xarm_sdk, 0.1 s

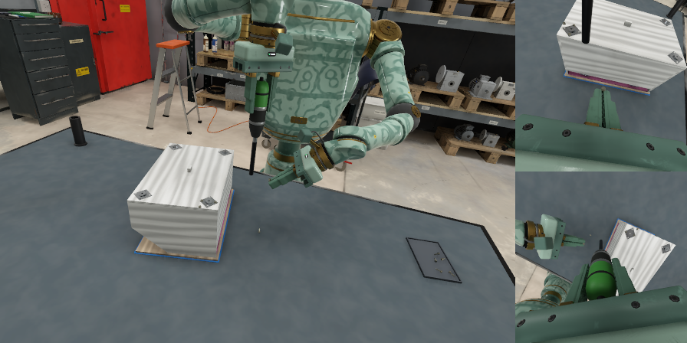R 540 -148 388, 0 -1 -100, 56 -83 1, 34. L 503 -88 178, 0 -78 -63, -100 1 0, 2. Base. Camera 1129 -148 574, -86 2 -51, -4 99 10
right.set_servo_cartesian([539.6, -148.1, 387.7, 179.4, 0.0, 34.0])
right.set_gripper_position(266)
left.set_servo_cartesian([503.3, -87.5, 178.3, -179.8, -50.8, -90.6])
left.set_gripper_position(13)
base.move(0.0, 0.0, 0.0)

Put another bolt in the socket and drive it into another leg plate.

right.set_servo_cartesian([514.9, -111.4, 385.2, 179.8, 0.4, 26.5])
right.set_gripper_position(192)
left.set_servo_cartesian([503.0, -87.3, 178.2, -179.7, -50.8, -90.6])
left.set_gripper_position(0)
